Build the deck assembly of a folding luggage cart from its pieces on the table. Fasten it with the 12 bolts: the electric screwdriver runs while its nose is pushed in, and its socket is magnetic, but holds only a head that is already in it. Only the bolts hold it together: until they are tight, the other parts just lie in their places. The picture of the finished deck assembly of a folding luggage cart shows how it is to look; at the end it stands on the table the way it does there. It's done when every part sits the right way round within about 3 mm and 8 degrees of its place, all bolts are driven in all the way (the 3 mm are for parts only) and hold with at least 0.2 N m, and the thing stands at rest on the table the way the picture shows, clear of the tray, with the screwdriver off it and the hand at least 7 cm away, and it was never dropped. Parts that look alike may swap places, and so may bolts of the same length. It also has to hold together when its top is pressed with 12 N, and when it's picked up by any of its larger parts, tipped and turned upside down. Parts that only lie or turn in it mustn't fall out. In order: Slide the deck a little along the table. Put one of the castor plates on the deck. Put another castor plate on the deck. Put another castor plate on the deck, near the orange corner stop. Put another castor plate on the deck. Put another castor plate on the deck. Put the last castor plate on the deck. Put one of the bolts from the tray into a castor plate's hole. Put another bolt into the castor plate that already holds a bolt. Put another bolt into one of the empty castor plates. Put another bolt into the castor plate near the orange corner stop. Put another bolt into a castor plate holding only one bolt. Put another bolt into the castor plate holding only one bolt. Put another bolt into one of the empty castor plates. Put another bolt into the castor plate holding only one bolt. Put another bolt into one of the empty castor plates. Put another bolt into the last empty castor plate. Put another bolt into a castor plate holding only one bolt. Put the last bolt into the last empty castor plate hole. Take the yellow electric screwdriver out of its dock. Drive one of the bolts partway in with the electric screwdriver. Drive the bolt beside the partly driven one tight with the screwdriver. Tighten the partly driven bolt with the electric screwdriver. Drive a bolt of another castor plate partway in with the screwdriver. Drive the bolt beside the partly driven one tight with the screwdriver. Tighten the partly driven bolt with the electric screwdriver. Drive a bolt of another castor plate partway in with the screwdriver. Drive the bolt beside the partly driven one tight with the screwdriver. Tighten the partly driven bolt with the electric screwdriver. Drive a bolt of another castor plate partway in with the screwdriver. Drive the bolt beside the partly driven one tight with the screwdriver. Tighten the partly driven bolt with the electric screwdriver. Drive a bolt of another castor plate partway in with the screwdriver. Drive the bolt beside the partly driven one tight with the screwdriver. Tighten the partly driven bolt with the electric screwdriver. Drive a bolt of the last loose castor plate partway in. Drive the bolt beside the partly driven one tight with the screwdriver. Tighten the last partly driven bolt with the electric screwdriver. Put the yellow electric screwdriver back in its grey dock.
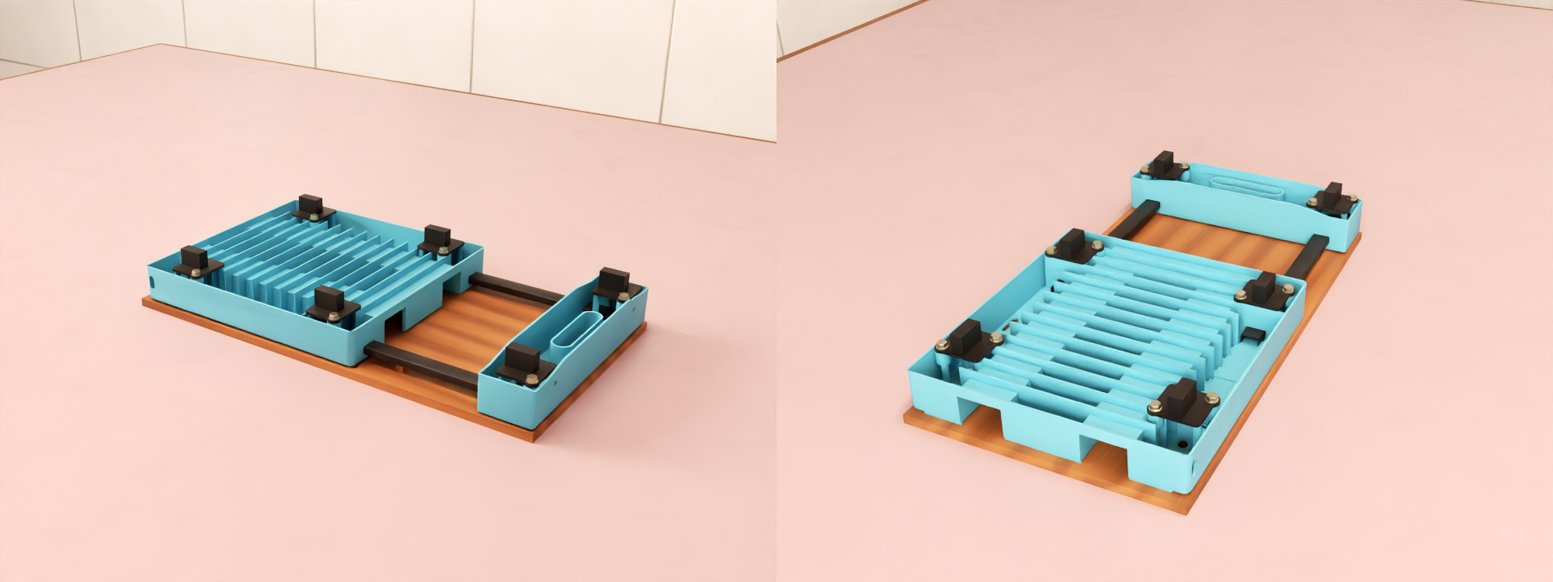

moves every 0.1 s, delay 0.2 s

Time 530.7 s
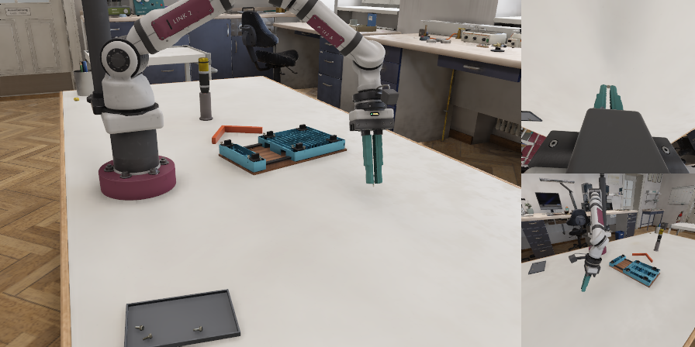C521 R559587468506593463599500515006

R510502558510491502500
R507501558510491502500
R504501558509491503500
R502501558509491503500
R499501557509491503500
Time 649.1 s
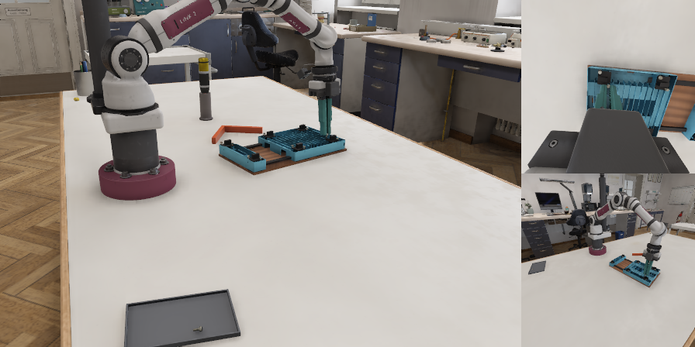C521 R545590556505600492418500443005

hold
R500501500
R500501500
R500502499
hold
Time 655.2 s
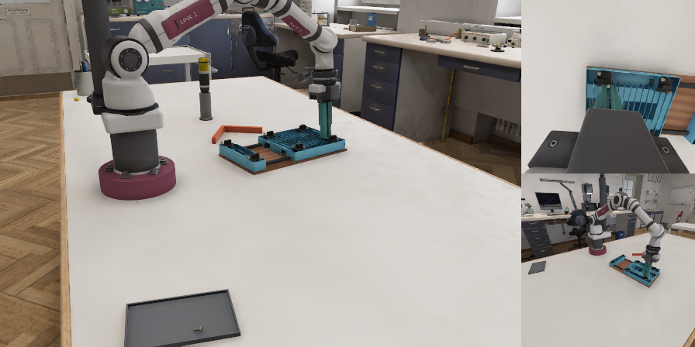C521 R545592555505600493418500443005

hold
hold
hold
hold
hold
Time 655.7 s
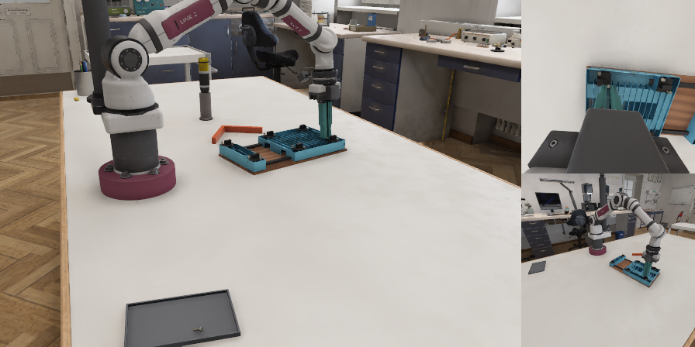C521 R545592555505600493418500443005

hold
hold
hold
hold
hold
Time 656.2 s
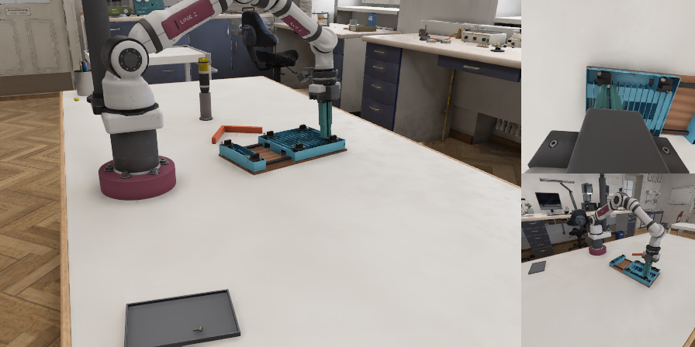C521 R545592555505600493418500443005

hold
hold
hold
hold
hold
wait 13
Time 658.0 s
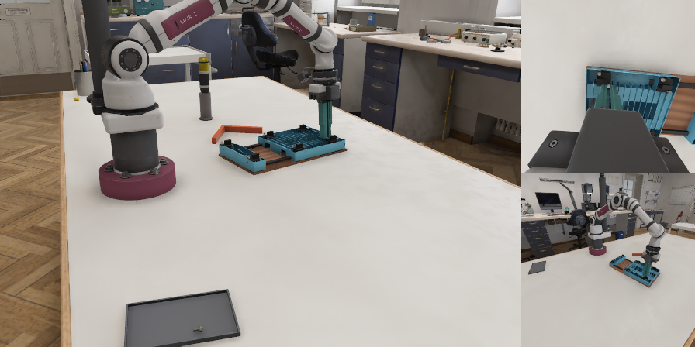C521 R545592555505600493418500443005

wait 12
R500502498499500500515
R500501498499500500506
hold
hold
hold
hold
hold
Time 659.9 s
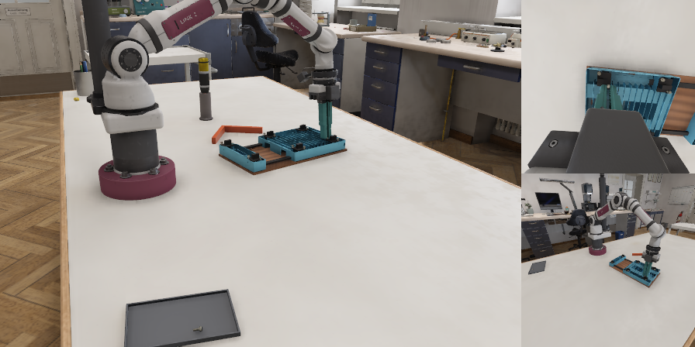C521 R545592555505600492418500443005

hold
R500499500
R499493500
R498487497
R495488488500501500500
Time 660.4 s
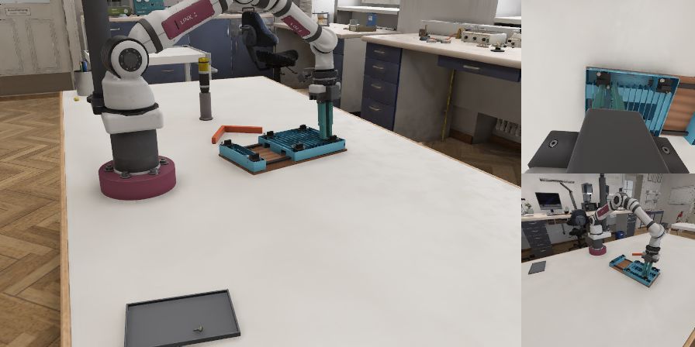C521 R545592555505600492418500443011

R492493476500503500504
R486497462501504501500
R483499452501505501500
R481499448500506501500
R481500448500506501500
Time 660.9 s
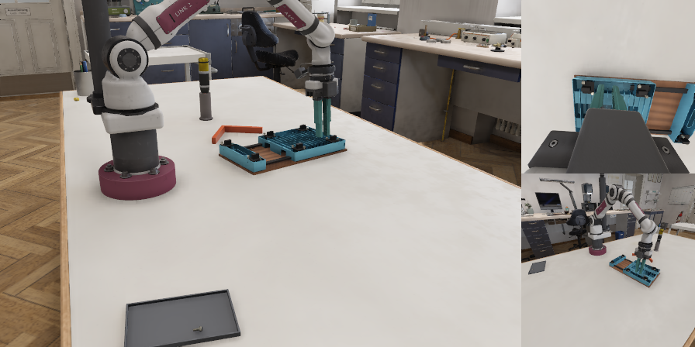C521 R540587543505600493416501446015

R481500448500506501500
R481500447499505502500
R481500447499505502500
R481501448500506501505
R482501448500506501500
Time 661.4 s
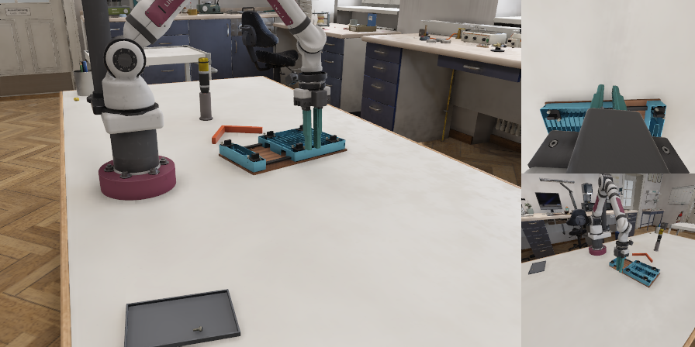C521 R532587519504600494411501455015

R482500447499506501500
R481500447499505501500
R481501447499505501500
R481501447500506501500
R481501447500506501500
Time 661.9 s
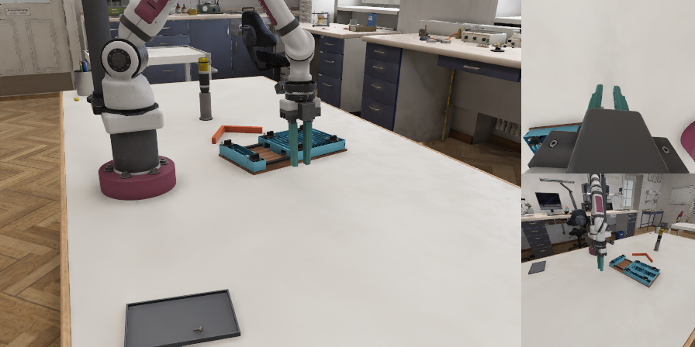C521 R521587489503600496407501464020

R481501446499505501503
R481502446499505501500
R481502446499505501500
R481502446499505501497
R481502446499505501500
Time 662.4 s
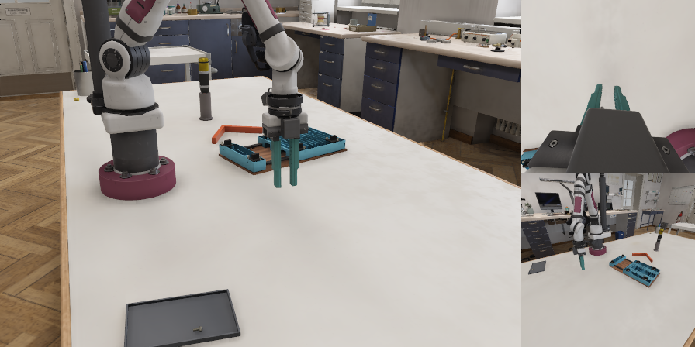C521 R511588461502600498403501474023

R481502446499505501500
R481502446499505501500
R482502446499505501500
R482502447500505501500
R482503447500505501500
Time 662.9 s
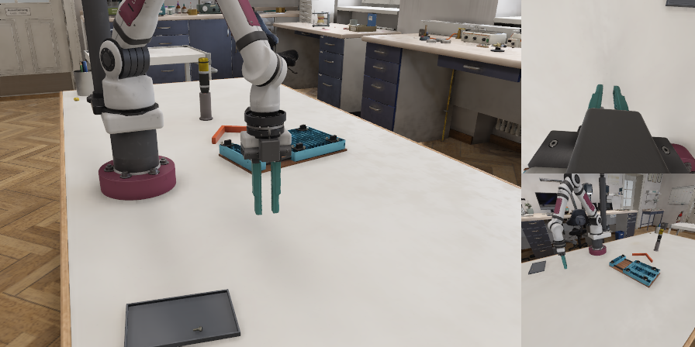C521 R501589434501600499402501483019

R481504447499505501500
R481504447499505501500
R481502446499505501500
R481502446499505501500
R481502446499505500500
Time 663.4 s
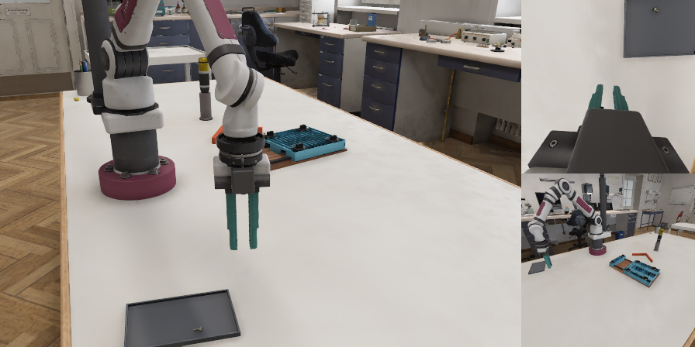C521 R491591407500600500400500491019

R481503447499505500500
R481503447500505500500
R482504450500505501500
R486506461499504501500
R491507474
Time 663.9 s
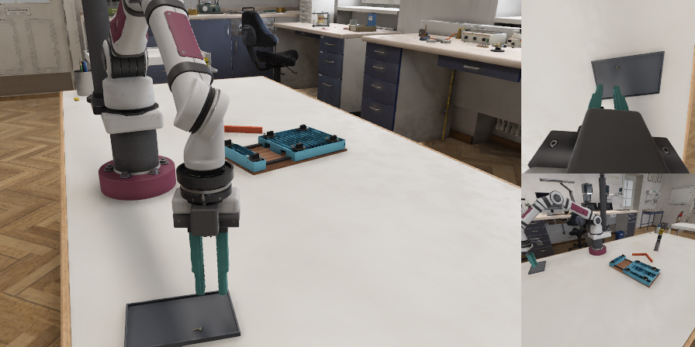C521 R481592380500600502400500500019

R495505486499501500500
hold
hold
hold
hold
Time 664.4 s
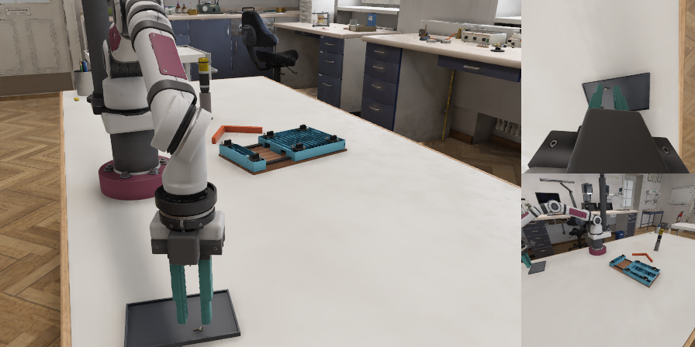C521 R478594371499600502400499504019

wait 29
R500502501
R501508505500501500500
R501513507
R500514506
R500511503
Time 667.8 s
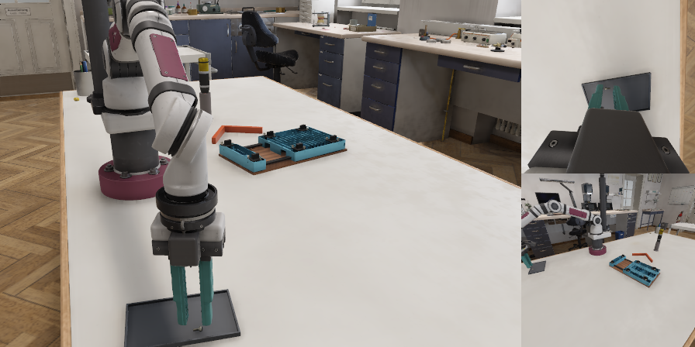C521 R478595371499600501400499504019

R500508501
R500505500
hold
R500501500
R500501500500500500497
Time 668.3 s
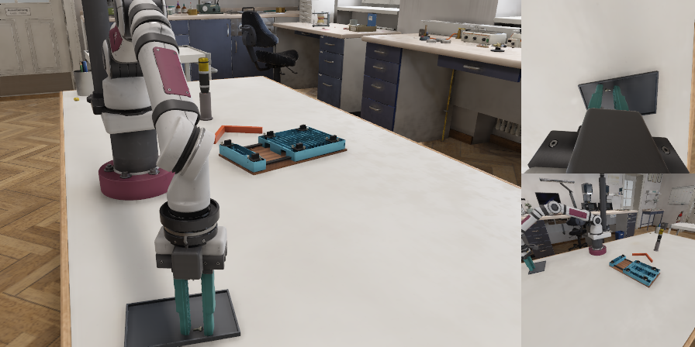C521 R478601373499600502400499504019

hold
hold
R500501500500501500497
hold
R500501500500500500497
hold
